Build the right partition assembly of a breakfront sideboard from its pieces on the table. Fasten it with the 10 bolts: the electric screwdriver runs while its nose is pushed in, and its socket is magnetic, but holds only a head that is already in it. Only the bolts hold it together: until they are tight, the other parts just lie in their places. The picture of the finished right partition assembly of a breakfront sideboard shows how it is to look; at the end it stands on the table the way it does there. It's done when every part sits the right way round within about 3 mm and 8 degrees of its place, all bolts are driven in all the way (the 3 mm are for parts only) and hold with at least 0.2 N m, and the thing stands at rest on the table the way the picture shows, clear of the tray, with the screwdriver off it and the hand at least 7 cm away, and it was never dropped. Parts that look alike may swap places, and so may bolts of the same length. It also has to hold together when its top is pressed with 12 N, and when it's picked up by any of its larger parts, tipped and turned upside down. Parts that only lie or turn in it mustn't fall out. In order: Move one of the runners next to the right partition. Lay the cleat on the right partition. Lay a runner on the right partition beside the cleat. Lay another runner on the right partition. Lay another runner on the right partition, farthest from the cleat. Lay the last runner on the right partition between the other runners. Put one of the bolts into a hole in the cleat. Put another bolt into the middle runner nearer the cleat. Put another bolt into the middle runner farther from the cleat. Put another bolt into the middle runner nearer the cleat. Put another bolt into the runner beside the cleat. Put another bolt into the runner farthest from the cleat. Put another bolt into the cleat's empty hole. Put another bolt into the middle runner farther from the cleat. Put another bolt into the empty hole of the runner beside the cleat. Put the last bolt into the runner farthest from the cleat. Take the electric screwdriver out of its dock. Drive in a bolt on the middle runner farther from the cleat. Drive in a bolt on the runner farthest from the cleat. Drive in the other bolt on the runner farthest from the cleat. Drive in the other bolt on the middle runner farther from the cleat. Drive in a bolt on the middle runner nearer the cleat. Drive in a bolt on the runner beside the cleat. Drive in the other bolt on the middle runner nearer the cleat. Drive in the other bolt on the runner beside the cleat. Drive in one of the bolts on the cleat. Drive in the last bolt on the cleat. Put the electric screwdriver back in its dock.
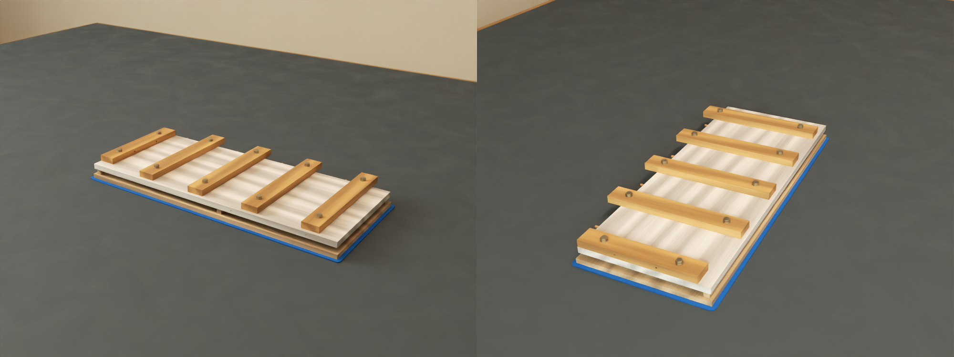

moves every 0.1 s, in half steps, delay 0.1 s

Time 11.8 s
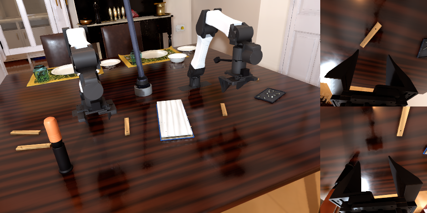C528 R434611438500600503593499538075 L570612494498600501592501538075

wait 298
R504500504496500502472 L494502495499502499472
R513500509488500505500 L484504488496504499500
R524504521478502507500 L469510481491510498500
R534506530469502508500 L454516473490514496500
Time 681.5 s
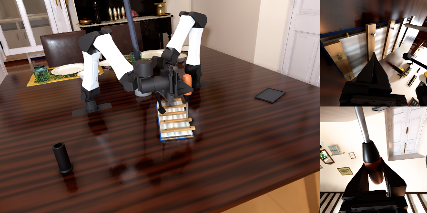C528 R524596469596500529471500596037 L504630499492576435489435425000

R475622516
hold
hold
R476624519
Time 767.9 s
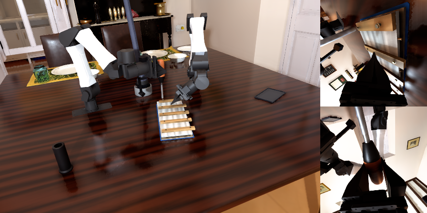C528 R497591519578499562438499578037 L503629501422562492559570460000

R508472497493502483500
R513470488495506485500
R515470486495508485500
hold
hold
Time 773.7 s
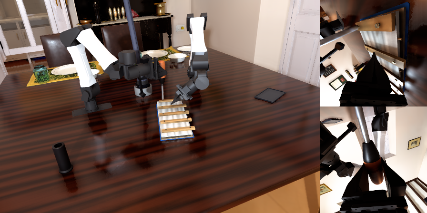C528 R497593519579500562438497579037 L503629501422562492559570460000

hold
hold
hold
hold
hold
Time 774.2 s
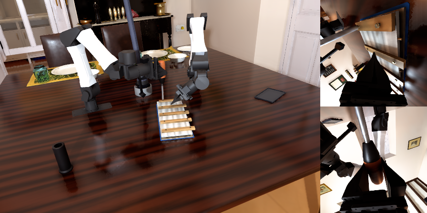C528 R497593519579500562438497579037 L503629501422562492559570460000

hold
hold
hold
hold
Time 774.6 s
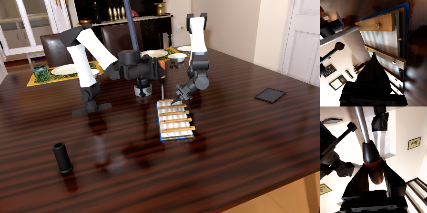C528 R497593519579500562438497579037 L503629501422562492559570460000

hold
hold
hold
hold
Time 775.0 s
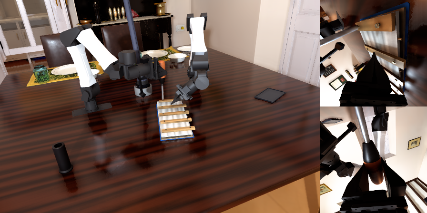C528 R497593519579500562438497579037 L503629501422562492559570460000

hold
hold
hold
hold
hold
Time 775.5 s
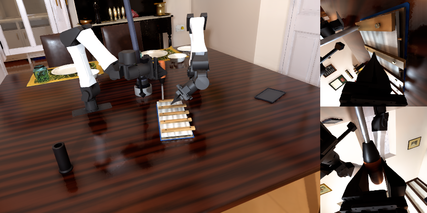C528 R497593519579500562438497579037 L503629501422562492559570460000

hold
hold
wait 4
R497514500502500507500
R494528500505500512500
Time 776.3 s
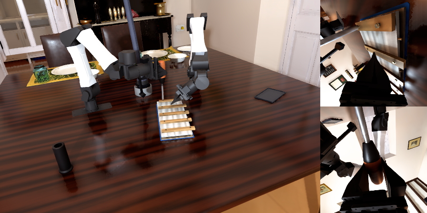C528 R497593519579500562438497579037 L503629501422562492559570460000

R490542502505500518500
R488556505507500522500
R482568505509500526500
R476582506510500531500
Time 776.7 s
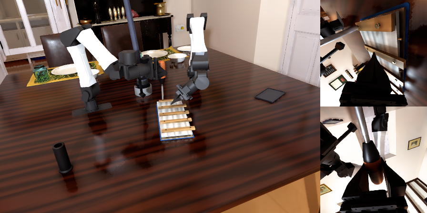C528 R497594519579501562438497579037 L503629501422561492559570460000

R475588510512500532500
R475582510513500533500
hold
R475582510
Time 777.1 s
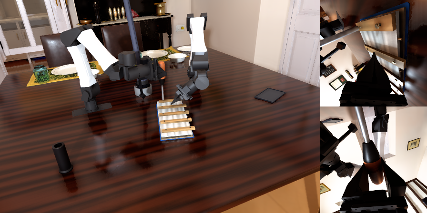C528 R497595519579500562438499579037 L503629501422561492559570460000

hold
hold
hold
R476582509
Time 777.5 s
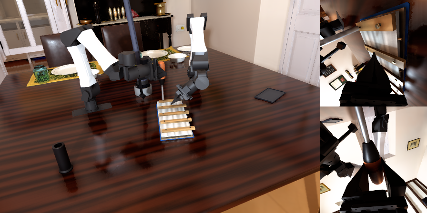C528 R497595519579500562438499579037 L503629501422561492559570460000

hold
hold
hold
R476582509
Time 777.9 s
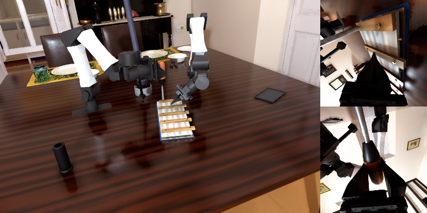C528 R497595519579500562438499579037 L503629501422561492559570460000

hold
R475582510
hold
hold
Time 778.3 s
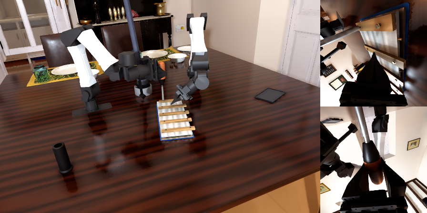C528 R497595519579500562438499579037 L503629501422561492559570460000

R476582509
hold
hold
R476582509
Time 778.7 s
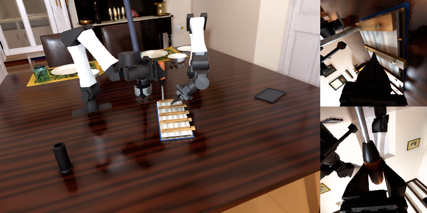C528 R497595519579500562438499579037 L503629501421561492559570460000

hold
R475582510
hold
hold
